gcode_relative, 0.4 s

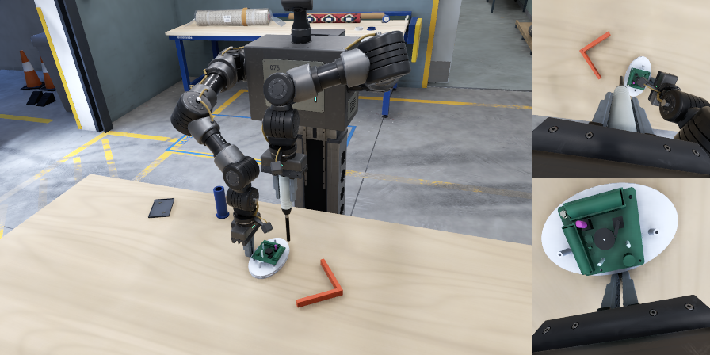R 511 -12 12, 0 0 -100, 100 0 0, 7. L 521 131 266, 0 0 -100, 0 -100 0, 30. Base. Camera 1323 507 865, -75 -40 -52, -43 90 -7

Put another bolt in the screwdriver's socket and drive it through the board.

T1 G91 G1 X0.6 Y-8.0 Z0.5 A0.0 B0.0 C0.0 S7.1
T2 G91 G1 X0.0 Y0.0 Z0.0 A0.0 B0.0 C0.0 S20.1
